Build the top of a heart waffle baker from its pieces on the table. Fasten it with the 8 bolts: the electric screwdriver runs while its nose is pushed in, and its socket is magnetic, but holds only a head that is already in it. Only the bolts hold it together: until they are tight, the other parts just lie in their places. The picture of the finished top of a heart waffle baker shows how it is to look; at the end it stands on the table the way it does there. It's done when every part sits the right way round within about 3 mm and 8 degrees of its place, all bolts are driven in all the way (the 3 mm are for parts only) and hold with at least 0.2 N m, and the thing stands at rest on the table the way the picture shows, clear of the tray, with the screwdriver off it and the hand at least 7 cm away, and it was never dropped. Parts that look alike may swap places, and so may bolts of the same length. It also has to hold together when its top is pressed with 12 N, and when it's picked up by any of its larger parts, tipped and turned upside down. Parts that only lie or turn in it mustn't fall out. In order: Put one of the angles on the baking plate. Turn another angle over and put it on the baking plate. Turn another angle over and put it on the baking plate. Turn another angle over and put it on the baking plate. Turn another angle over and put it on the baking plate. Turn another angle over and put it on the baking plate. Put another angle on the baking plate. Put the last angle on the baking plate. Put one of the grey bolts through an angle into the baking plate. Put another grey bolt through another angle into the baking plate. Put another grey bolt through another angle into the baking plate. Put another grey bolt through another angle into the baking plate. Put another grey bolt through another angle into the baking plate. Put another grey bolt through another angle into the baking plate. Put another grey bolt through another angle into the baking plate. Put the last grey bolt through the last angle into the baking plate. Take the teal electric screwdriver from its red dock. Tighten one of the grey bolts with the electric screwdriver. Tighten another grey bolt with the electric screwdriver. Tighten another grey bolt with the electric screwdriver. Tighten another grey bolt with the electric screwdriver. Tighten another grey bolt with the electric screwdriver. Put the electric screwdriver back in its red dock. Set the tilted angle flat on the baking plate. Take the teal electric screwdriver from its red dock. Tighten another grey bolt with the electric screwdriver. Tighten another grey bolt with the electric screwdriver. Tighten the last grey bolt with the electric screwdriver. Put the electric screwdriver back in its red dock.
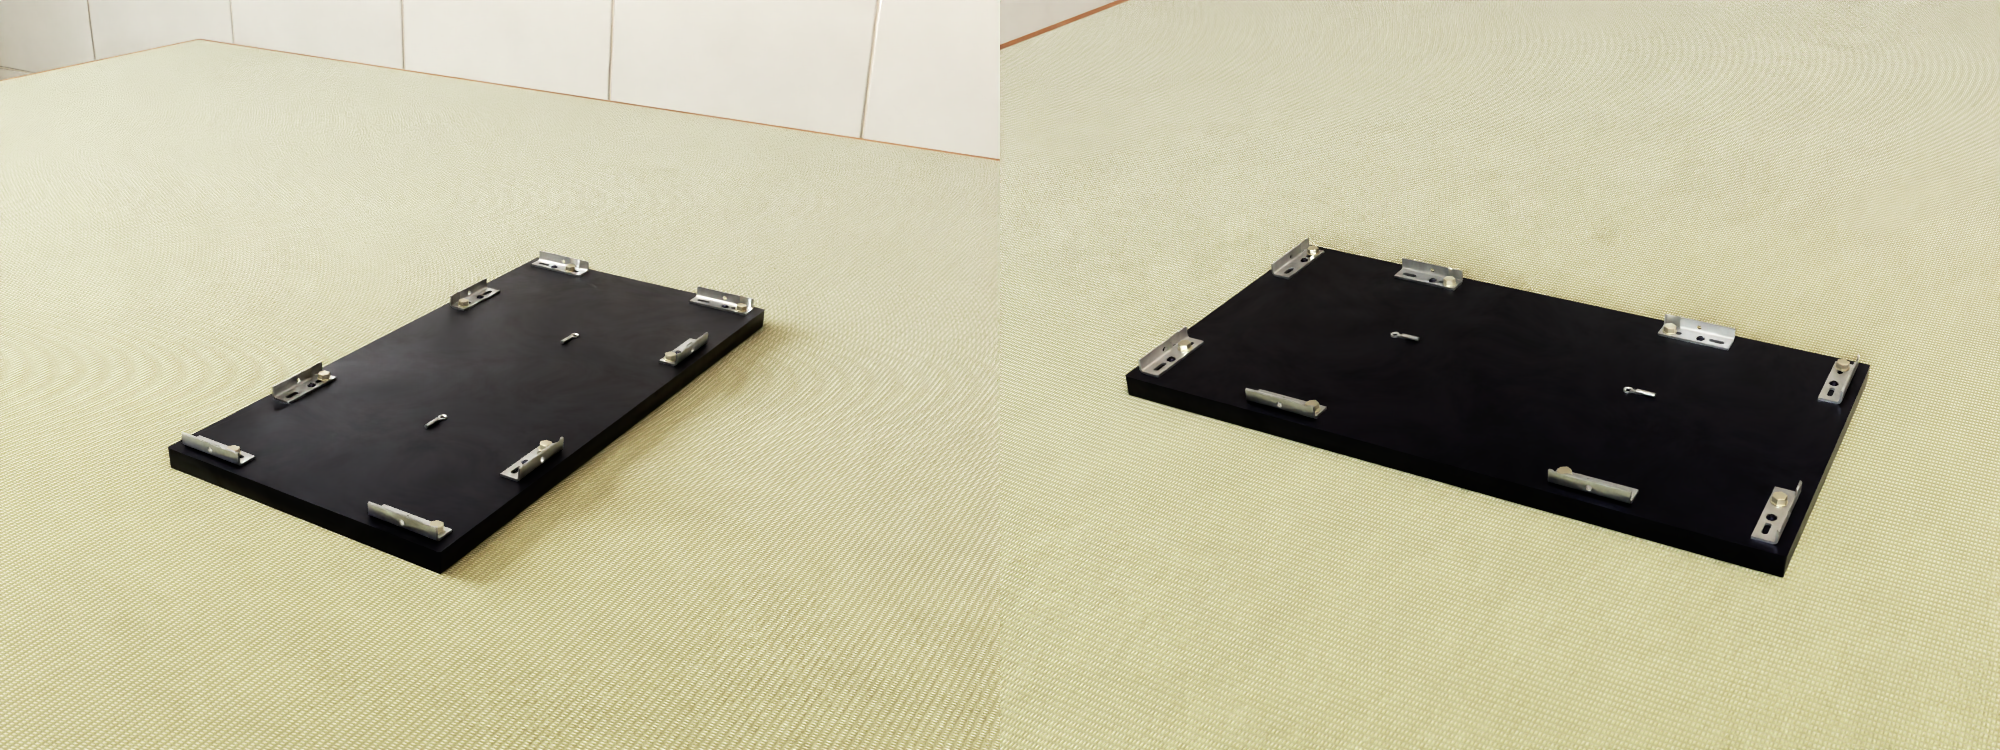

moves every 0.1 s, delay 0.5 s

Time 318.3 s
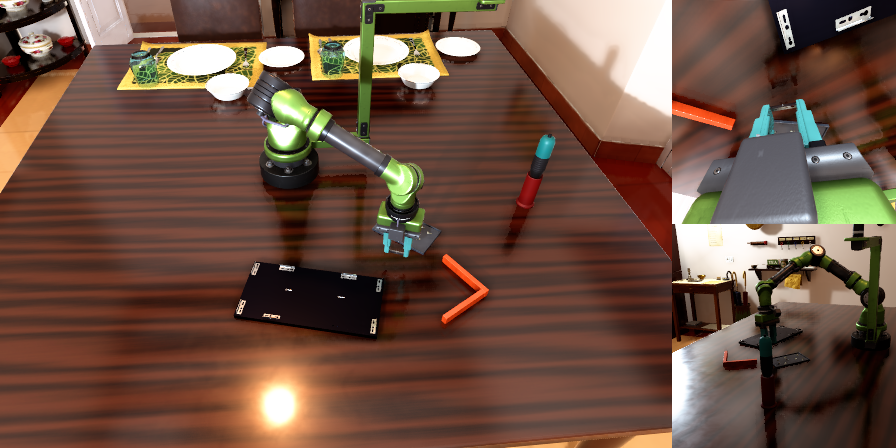C544 R533702437503600509405500530035e466616464

R470501459502496499500
R471502462502497499500
R474504468502497500500
R482508477502497500500
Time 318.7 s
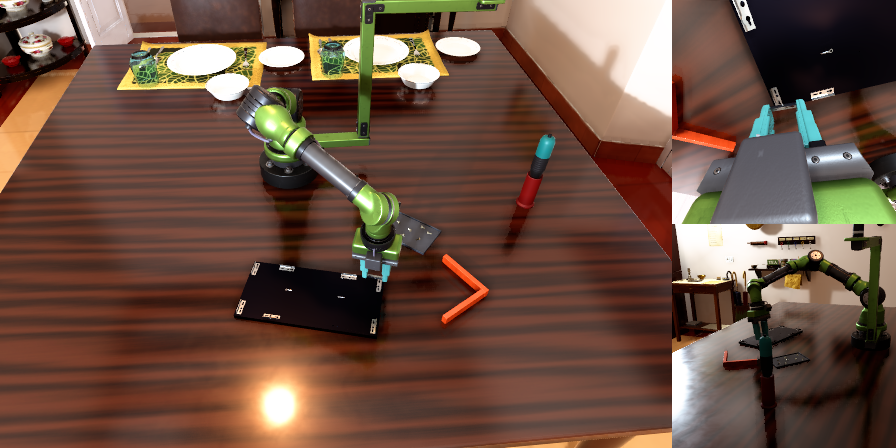C544 R519702419504599514403500525035e461622460

R489512486
R495511493
R499507497
hold
